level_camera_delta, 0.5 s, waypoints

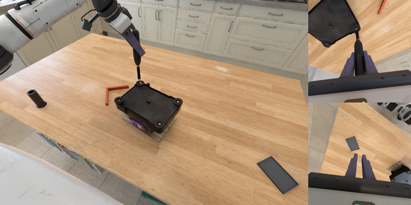R 403 307 104, 2 97 25, -100 0 8, 16. L -61 297 567, 42 87 28, -55 0 84, 28. Base. Head 25 47. Camera 596, 0 73 68, 100 0 0

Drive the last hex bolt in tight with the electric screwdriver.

R500500500 L497504500499500496490 B500500500
